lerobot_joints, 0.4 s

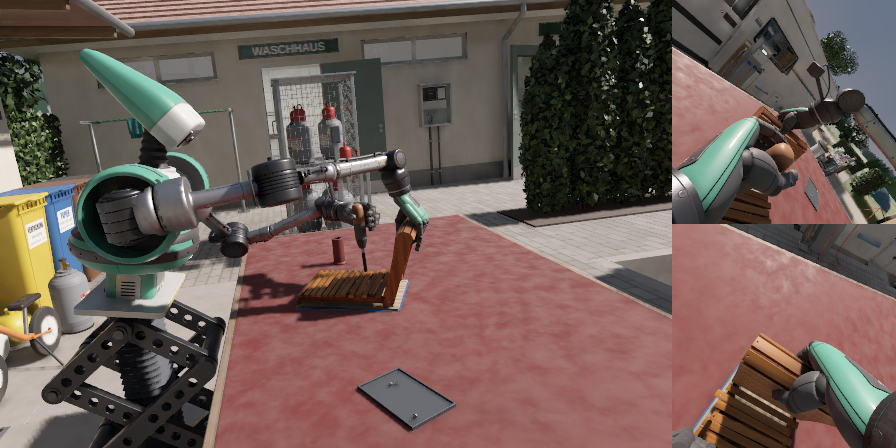R joints 108 -2 -100 34 93 -78 61, 675 7 145, -33 24 -91, 85 -34 -40, 0, tips 16 33 125, 21 46 122, 5 45 123, -11 46 119, -27 84 110. L joints 36 33 -17 97 106 -47 29, 577 80 210, -15 -99 -4, -99 15 1, 29, tips 15 -24 125, 21 -68 125, 4 -68 125, -12 -69 121, -27 -71 109. Torso joints 181. Base. Camera 358 -1144 481, 12 97 -22, 99 -14 -9
{"right_j1.pos": 108.1, "right_j2.pos": -1.9, "right_j3.pos": -100.2, "right_j4.pos": 33.7, "right_j5.pos": 93.1, "right_j6.pos": -78.1, "right_j7.pos": 60.9, "right_grip.pos": 0, "right_thumb_x.pos": 16.4, "right_thumb_y.pos": 33.4, "right_thumb_z.pos": 124.8, "right_index_x.pos": 20.6, "right_index_y.pos": 46.4, "right_index_z.pos": 121.8, "right_middle_x.pos": 5.0, "right_middle_y.pos": 45.1, "right_middle_z.pos": 123.0, "right_ring_x.pos": -11.5, "right_ring_y.pos": 46.1, "right_ring_z.pos": 119.3, "right_little_x.pos": -27.2, "right_little_y.pos": 84.1, "right_little_z.pos": 109.8, "left_j1.pos": 35.9, "left_j2.pos": 33.0, "left_j3.pos": -16.7, "left_j4.pos": 96.9, "left_j5.pos": 106.1, "left_j6.pos": -47.1, "left_j7.pos": 29.0, "left_grip.pos": 30, "left_thumb_x.pos": 15.5, "left_thumb_y.pos": -24.4, "left_thumb_z.pos": 124.7, "left_index_x.pos": 21.1, "left_index_y.pos": -68.1, "left_index_z.pos": 125.3, "left_middle_x.pos": 3.9, "left_middle_y.pos": -67.9, "left_middle_z.pos": 125.4, "left_ring_x.pos": -12.4, "left_ring_y.pos": -68.8, "left_ring_z.pos": 121.3, "left_little_x.pos": -27.2, "left_little_y.pos": -70.9, "left_little_z.pos": 109.3, "t1.pos": 181.0, "forward.pos": 0.0, "left.pos": 0.0, "turn_left.pos": 0.0}

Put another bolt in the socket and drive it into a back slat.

{"right_j1.pos": 108.4, "right_j2.pos": -1.3, "right_j3.pos": -101.0, "right_j4.pos": 35.7, "right_j5.pos": 92.0, "right_j6.pos": -77.0, "right_j7.pos": 62.6, "right_grip.pos": 0, "right_thumb_x.pos": 21.0, "right_thumb_y.pos": 80.8, "right_thumb_z.pos": 97.8, "right_index_x.pos": 19.2, "right_index_y.pos": 30.7, "right_index_z.pos": 113.9, "right_middle_x.pos": 5.0, "right_middle_y.pos": 36.5, "right_middle_z.pos": 117.9, "right_ring_x.pos": -11.1, "right_ring_y.pos": 45.3, "right_ring_z.pos": 119.0, "right_little_x.pos": -27.7, "right_little_y.pos": 84.7, "right_little_z.pos": 109.7, "left_j1.pos": 36.0, "left_j2.pos": 32.9, "left_j3.pos": -16.7, "left_j4.pos": 96.6, "left_j5.pos": 106.2, "left_j6.pos": -47.3, "left_j7.pos": 28.8, "left_grip.pos": 28, "left_thumb_x.pos": 15.5, "left_thumb_y.pos": -26.1, "left_thumb_z.pos": 124.5, "left_index_x.pos": 21.3, "left_index_y.pos": -67.2, "left_index_z.pos": 125.5, "left_middle_x.pos": 3.9, "left_middle_y.pos": -67.7, "left_middle_z.pos": 125.4, "left_ring_x.pos": -12.5, "left_ring_y.pos": -68.7, "left_ring_z.pos": 121.3, "left_little_x.pos": -27.3, "left_little_y.pos": -71.1, "left_little_z.pos": 109.4, "t1.pos": 180.9, "forward.pos": -0.2, "left.pos": 0.0, "turn_left.pos": 0.0}
